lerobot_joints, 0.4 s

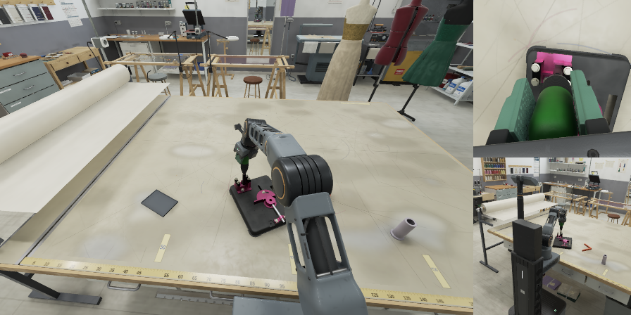R joints -16 47 62 10 54 148, 664 204 965, 24 22 -94, 68 -73 0, 36. Torso joints 465. Base. Camera 24 174 1502, 76 7 -64, 9 -100 0
{"j1.pos": -16.2, "j2.pos": 46.8, "j3.pos": 62.2, "j4.pos": 10.4, "j5.pos": 54.4, "j6.pos": 148.1, "grip.pos": 39, "t1.pos": 464.9, "forward.pos": 0.0, "left.pos": 0.0, "turn_left.pos": 0.0}

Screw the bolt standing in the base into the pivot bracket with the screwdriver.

{"j1.pos": -16.1, "j2.pos": 47.0, "j3.pos": 62.2, "j4.pos": 10.5, "j5.pos": 54.2, "j6.pos": 148.0, "grip.pos": 29, "t1.pos": 464.7, "forward.pos": 0.2, "left.pos": 0.0, "turn_left.pos": 0.0}
